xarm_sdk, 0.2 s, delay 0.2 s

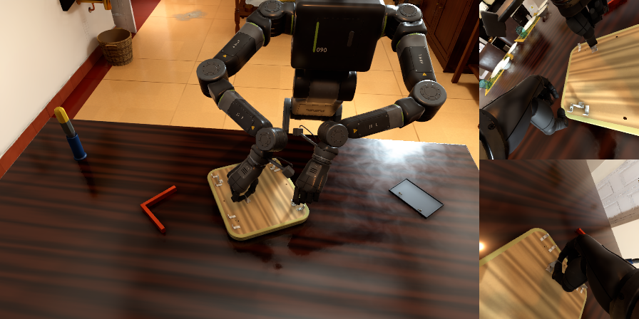R 556 -268 80, -17 -3 -99, 65 -75 -9, 0, tips 19 39 107, 19 50 107, 7 45 63, -10 43 56, -22 42 51. L 541 -85 81, 0 0 -100, -87 49 0, 13, tips 18 -27 106, 17 -67 108, 6 -43 74, -10 -41 66, -21 -39 59. Base. Camera 1301 -191 943, -73 -9 -68, -11 99 -1
right.set_servo_cartesian([555.9, -267.7, 80.3, -174.7, 8.4, 41.9])
right.set_gripper_position(0)
right.move_thumb(19.0, 38.7, 106.7)
right.move_index(19.4, 50.3, 106.7)
right.move_middle(6.5, 44.8, 62.8)
right.move_ring(-10.0, 42.9, 56.0)
right.move_little(-21.7, 41.8, 51.2)
left.set_servo_cartesian([541.3, -84.8, 81.0, -179.9, 0.3, -119.5])
left.set_gripper_position(114)
left.move_thumb(17.6, -27.3, 106.2)
left.move_index(17.2, -66.9, 108.1)
left.move_middle(6.3, -43.5, 74.0)
left.move_ring(-9.7, -40.6, 65.7)
left.move_little(-21.5, -39.3, 59.4)
base.move(0.0, 0.0, 0.0)

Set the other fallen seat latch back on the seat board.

right.set_servo_cartesian([589.1, -285.3, 86.1, -182.9, 1.6, 27.5])
right.move_thumb(18.0, 51.7, 97.7)
right.move_index(22.6, 38.2, 97.6)
right.move_middle(6.5, 44.6, 63.0)
right.move_ring(-10.1, 43.1, 55.8)
right.move_little(-21.3, 41.1, 50.9)
left.set_servo_cartesian([541.3, -84.8, 80.9, -179.9, 0.3, -119.6])
left.set_gripper_position(116)
left.move_thumb(17.5, -27.3, 106.2)
left.move_index(17.0, -66.8, 108.0)
left.move_middle(6.3, -43.2, 73.3)
left.move_ring(-9.7, -40.6, 65.5)
left.move_little(-20.7, -38.8, 59.1)
